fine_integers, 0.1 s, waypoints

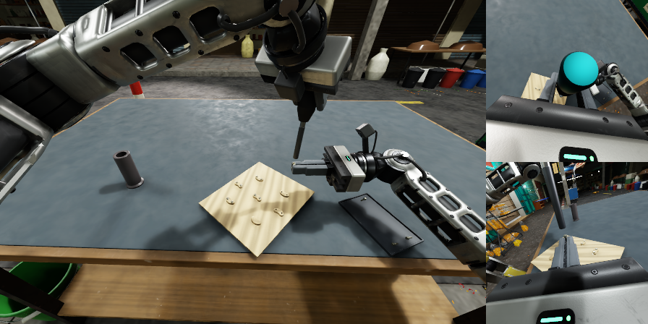R 461 -105 111, 0 100 -6, 100 0 0, 2. L 467 -100 266, 58 -41 -71, -57 -82 0, 35. Base. Camera 127 4 379, 79 4 -61, 5 -100 0
46133,-10452,11132,-12514,-12559,-11789,238,46669,-9956,26571,25797,-8129,10690,3454,0,0,0

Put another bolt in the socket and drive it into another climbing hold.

46166,-10453,11052,-12594,-12624,-11720,517,46657,-9934,26634,25848,-8063,10669,0,-11,1,0
